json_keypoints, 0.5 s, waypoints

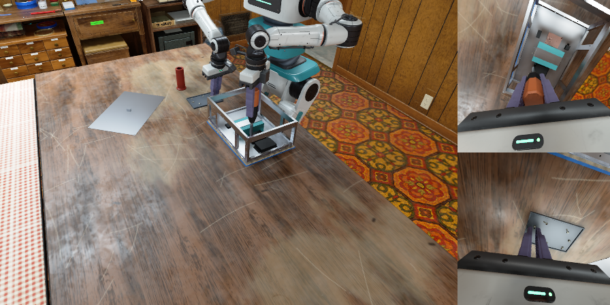R 417 -5 777, -1 -20 -98, 100 -5 0, 9. L 518 360 915, 0 0 -100, -94 -35 0, 34. Base. Camera 1174 1041 1522, -48 -59 -65, -78 63 0
{"right": {"points": [417.9, 19.4, 894.6, 402.0, -4.4, 777.2, 431.5, -6.0, 777.2]}, "left": {"points": [518.0, 360.7, 1035.4, 493.0, 351.1, 915.4, 543.4, 369.9, 915.4]}, "base": [0.0, 0.0, 0.000]}

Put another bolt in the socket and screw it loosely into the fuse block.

{"right": {"points": [417.7, 19.4, 892.6, 406.5, -4.7, 775.2, 426.9, -5.6, 775.2]}, "left": {"points": [517.2, 361.8, 1044.7, 496.8, 353.5, 924.7, 537.9, 368.8, 924.7]}, "base": [-0.1, 0.0, 0.000]}
